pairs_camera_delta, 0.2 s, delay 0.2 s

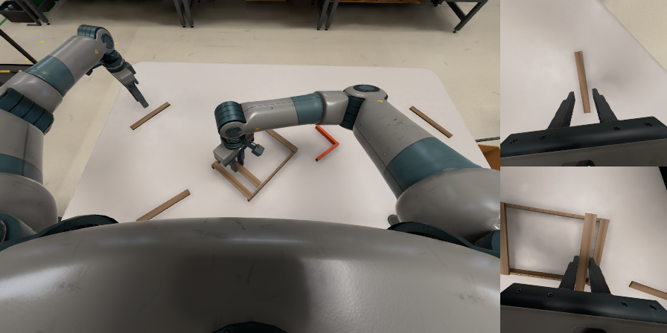R -48 -4 679, 0 42 91, -68 67 -31, 24. L -479 -288 803, 0 42 91, -73 -62 29, 44. Base. Camera 703, 0 -42 -91

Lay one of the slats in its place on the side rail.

R: position x=-3 y=+12 z=+32 rotation rx=-0.1 ry=+0.2 rz=+0.4 grip=-2 | L: position x=-2 y=+2 z=+23 rotation rx=-0.1 ry=-0.2 rz=+0.7 | base forward=+0 left=+0 turn_left=+0.0
